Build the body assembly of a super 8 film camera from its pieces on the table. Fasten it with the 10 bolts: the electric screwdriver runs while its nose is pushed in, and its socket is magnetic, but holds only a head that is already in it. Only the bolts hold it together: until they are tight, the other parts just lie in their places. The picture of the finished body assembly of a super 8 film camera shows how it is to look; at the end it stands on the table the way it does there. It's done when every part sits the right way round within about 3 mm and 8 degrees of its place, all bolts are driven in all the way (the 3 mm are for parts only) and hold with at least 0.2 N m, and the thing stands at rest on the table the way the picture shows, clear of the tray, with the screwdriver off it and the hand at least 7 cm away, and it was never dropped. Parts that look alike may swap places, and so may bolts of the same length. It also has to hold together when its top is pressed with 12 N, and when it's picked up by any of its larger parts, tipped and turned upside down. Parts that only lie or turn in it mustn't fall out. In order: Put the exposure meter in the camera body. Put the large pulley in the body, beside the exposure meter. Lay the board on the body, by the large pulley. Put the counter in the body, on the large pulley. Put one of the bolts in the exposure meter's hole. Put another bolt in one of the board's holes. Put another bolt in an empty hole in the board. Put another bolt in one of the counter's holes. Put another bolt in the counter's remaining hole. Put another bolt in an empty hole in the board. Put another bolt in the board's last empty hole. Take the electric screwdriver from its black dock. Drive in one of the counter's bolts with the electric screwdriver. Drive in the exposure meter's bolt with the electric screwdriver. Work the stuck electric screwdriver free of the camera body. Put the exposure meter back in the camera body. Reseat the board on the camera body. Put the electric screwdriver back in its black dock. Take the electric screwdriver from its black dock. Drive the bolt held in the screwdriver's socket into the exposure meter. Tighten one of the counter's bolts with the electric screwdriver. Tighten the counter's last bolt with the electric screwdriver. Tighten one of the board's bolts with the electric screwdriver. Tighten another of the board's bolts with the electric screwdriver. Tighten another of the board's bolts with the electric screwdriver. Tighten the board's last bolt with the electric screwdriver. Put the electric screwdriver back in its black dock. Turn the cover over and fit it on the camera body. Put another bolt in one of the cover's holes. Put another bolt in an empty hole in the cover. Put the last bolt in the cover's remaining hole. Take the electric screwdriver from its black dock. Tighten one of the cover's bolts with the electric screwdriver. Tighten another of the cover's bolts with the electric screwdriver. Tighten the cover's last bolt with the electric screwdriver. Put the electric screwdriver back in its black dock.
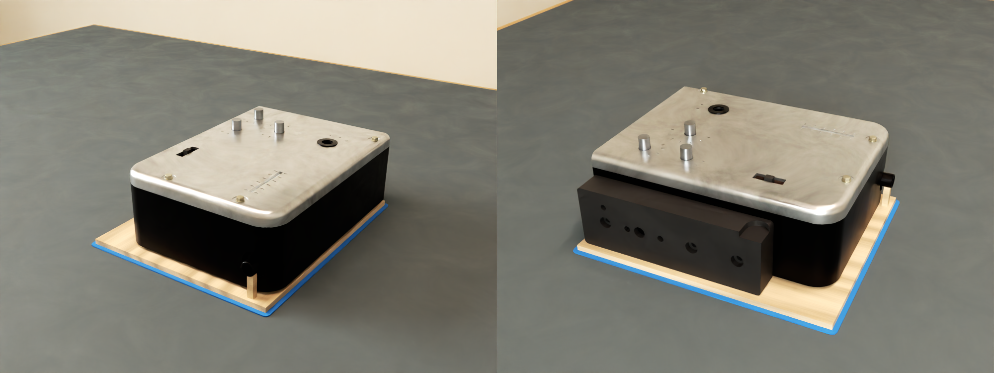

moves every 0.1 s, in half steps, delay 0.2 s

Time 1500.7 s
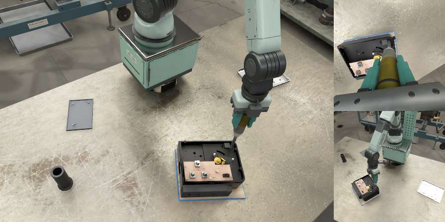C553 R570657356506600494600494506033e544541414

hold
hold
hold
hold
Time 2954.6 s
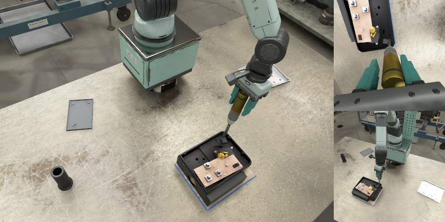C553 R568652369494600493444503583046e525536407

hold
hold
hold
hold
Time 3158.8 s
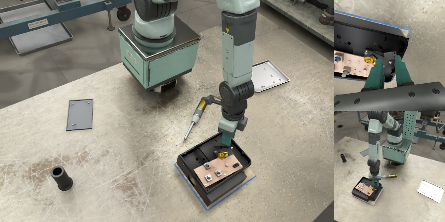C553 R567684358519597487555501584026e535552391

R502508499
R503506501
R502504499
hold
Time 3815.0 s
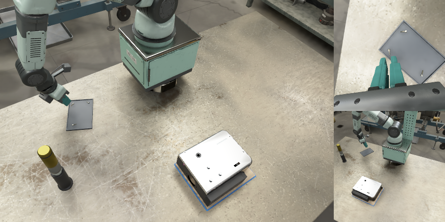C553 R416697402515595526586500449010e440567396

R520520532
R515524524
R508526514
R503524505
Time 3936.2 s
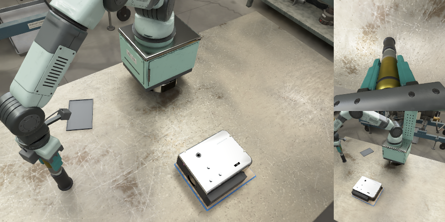C553 R431668324499600499590500457034e473563377

hold
hold
Re490498504
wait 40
R502498499
R501492502
R502478499
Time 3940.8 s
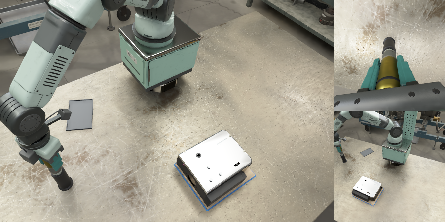C553 R431668324499600499591500457034e472562378

R500454500
R499434498
R499422498
R504418500500498500500
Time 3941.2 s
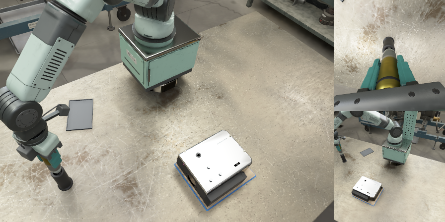C553 R431662324500600499590499457034e472560379

R515418498500496500500
R535426495500494500500
R563446492500490500500
R589462487501486497500
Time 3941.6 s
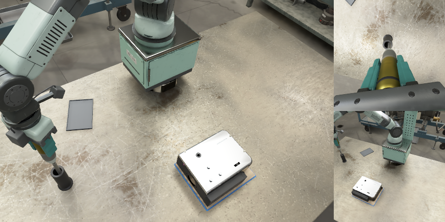C553 R434643324499600500591501460034e478551385

R597476489500484500500
R605486491500484500500
R607490495500484500500
R607490497500486500500
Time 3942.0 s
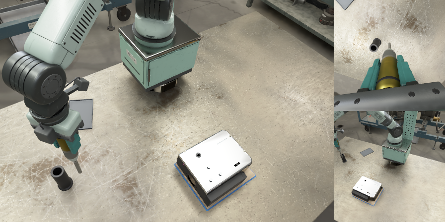C553 R456638322500600499596500470034e488545389

R608490499499486498500
R610492502502486499500
R609492505502488499500
R610494507500488500500
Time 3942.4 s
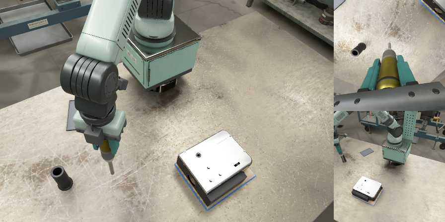C553 R476637322500600499598500480034e495541392

R611496509500490500500
R611496511500490500500
R611496516500490500500
R607496516500492500500
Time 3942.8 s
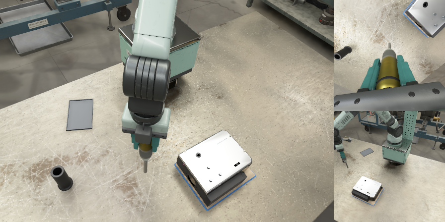C553 R500636323500600500599500488034e505539395

R609498520499492498500
R606500523499494498500
R602502524500496500500
R603504526502494499500
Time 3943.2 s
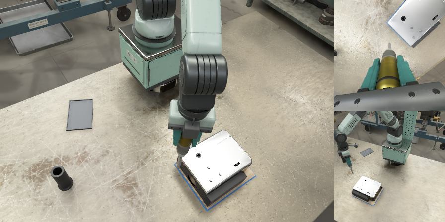C553 R523636327500600499600500494034e514538398

R602506528
R603506530500496500500
R602504531
R600504532500498500500
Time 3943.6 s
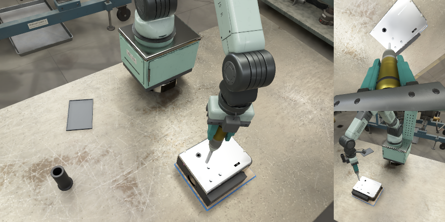C553 R546637333500600500600500497034e522539401

R597506534
R595508535
R584506533
R565506528
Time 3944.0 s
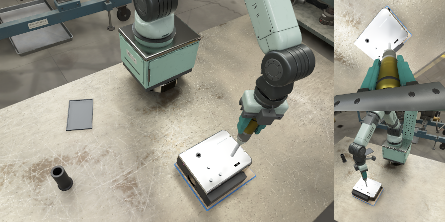C553 R567639340500600499600500499034e532541403

R543506520
R520510509
R508516505
R501516502
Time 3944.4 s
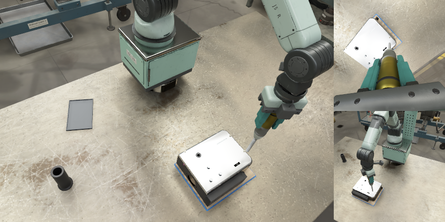C553 R580641346500600499600500499034e539543405

R498510501
R498506501
hold
hold
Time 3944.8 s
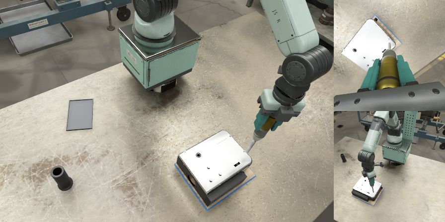C553 R580644346500600499600500499034e540544404

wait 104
R500492500
R500486500
R502472499
R503462501499500503500
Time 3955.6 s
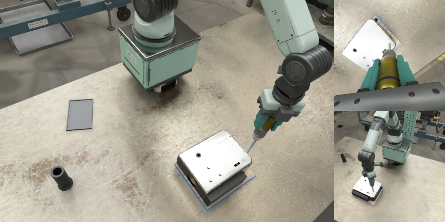C553 R580643346500600499600500499034e540544404

R510464505501500509500
R522476512501500516500
R528490515498500520500
R532498518498500520500
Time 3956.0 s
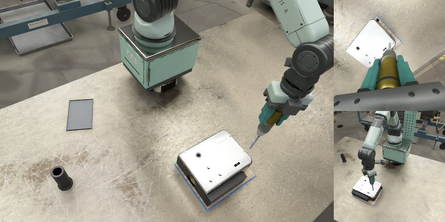C553 R582636347494600500600506498034e542544407

R522508512500502514500
R510518505500500507500
R501530502
R501538502
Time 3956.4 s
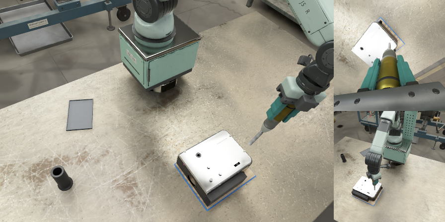C553 R587637350484599499599516498034e548547408

R500538500
R500534500
R500522500
R500510500
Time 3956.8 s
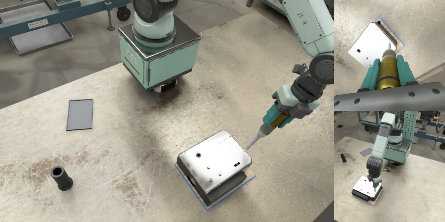C553 R587646350483599499599517498034e550550406

R500502500
hold
hold
hold
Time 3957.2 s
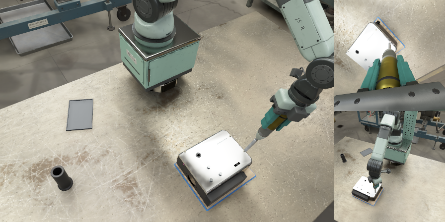C553 R587648350483599499599516498034e551551406

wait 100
R500500500
R499502503498500501500
hold
hold
hold
hold
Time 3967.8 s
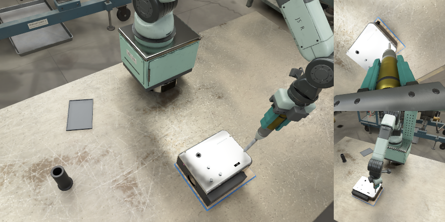C553 R587649350483599498599517498034e551551406

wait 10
R500500500
R500502500
R500504500
R500506500
R500508500
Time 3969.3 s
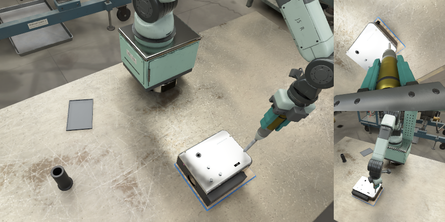C553 R587649350483599498599517498034e551551406

R500508500
hold
R497506499
R496504500500500496500
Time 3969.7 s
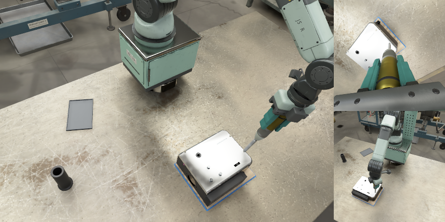C553 R587650350482598498598518498034e552552406

R490502499500500493500
R490500499500500493500
R490500499500500493500
R490500499501500494500
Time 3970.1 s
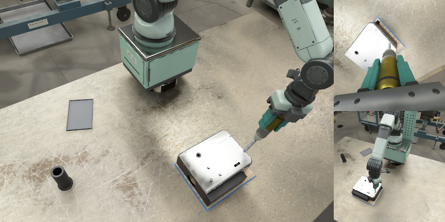C553 R585649350487599498599513498034e549550406

R490500499501500494500
R490500499501500494500
R488500500501500494500
R489500497501502494500
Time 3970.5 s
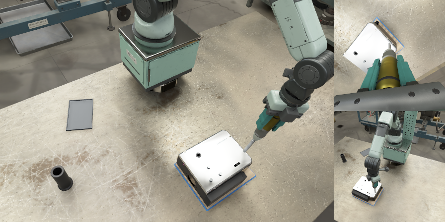C553 R584649350491600499600509498034e547548405

R490500499501500494500
R490498499501500494500
R490498499501500494500
R490498499501500494500
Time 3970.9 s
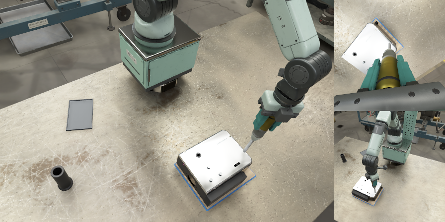C553 R582649349496600500600504498034e543546405

R493500500
R497504499
R498508501500500500500
R498510501
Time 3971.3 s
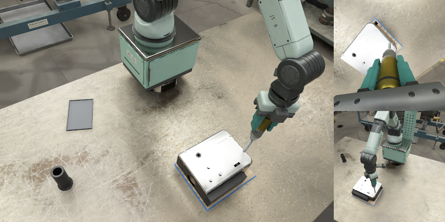C553 R580649349500600500600500498034e541545404

hold
R500508500
hold
hold
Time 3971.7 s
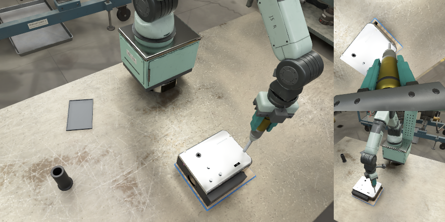C553 R580650349500600500600500498034e540545404

hold
hold
hold
hold
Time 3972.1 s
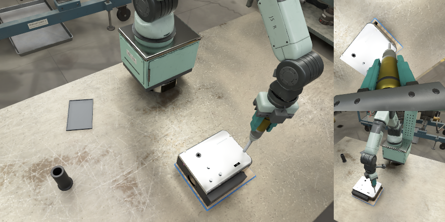C553 R580650349500600500600500498034e541545404

hold
R501508502
hold
hold
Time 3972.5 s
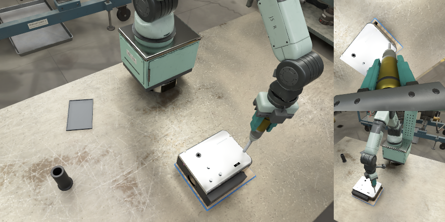C553 R580650349500600500600500498034e541545404

hold
hold
hold
hold
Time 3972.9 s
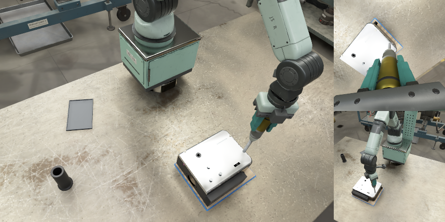C553 R580650349500600500600500498034e541545404

R500506500
hold
hold
R500508500
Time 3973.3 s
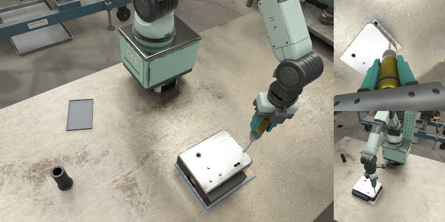C553 R580650349500600500600500498034e541545404

hold
hold
hold
hold
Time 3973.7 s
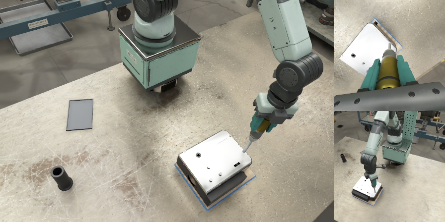C553 R580650349500600500600500498034e541545403

hold
hold
hold
hold
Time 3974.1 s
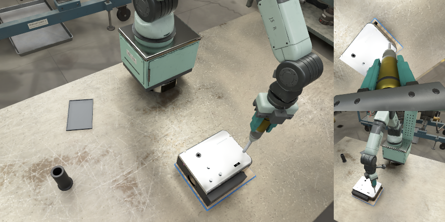C553 R580650349500600500600500498034e541545403

hold
R500508500
hold
hold
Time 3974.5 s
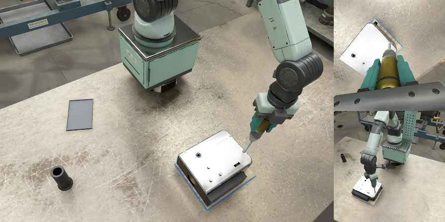C553 R580651349500600500600500498034e541545403

hold
hold
hold
hold
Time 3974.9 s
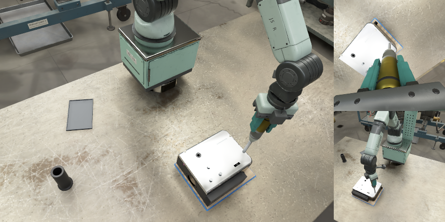C553 R580651349500600500600500498034e541546403

hold
hold
R498508501
hold
hold
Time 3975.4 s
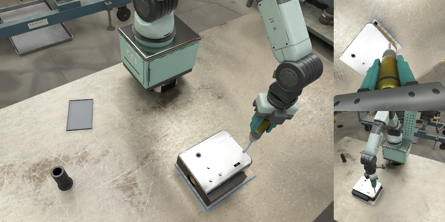C553 R580651349500600500600500498034e541546403

hold
hold
hold
hold
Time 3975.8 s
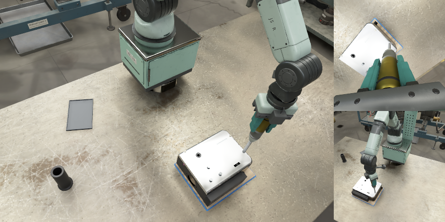C553 R580651349500600500600500498034e541545403

R500508500
hold
hold
hold
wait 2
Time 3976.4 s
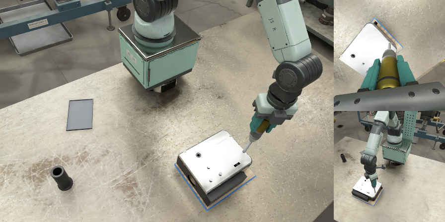C553 R580651349500600500600500498034e541546403

hold
hold
hold
hold
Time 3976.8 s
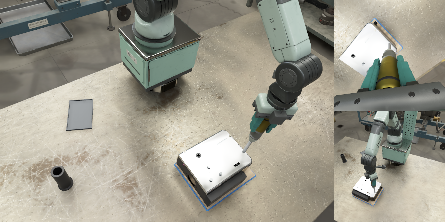C553 R580651349500600500600500498034e541546403

hold
hold
hold
hold
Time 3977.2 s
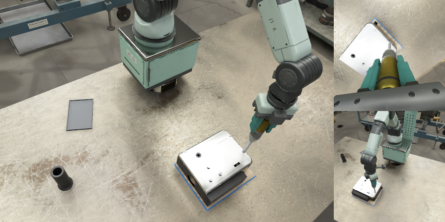C553 R580651349500600500600500498034e541546403

hold
hold
hold
hold
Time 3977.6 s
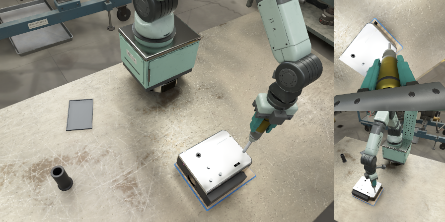C553 R580651349500600500600500498034e541546403

hold
hold
hold
hold
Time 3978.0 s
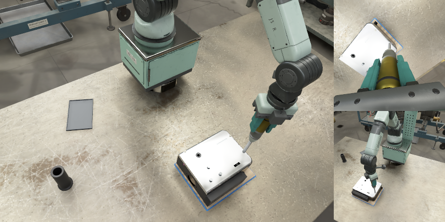C553 R580651349500600500600500498034e541546403

hold
hold
hold
hold
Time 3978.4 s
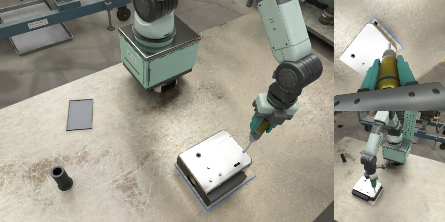C553 R580651349500600500600500498034e541546403

hold
hold
hold
hold
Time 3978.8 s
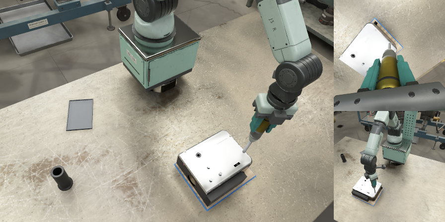C553 R580651349500600500600500498034e541546403

hold
hold
hold
hold
hold
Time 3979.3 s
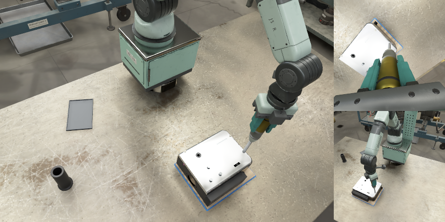C553 R580651349500600500600500498034e541546403

hold
hold
hold
hold
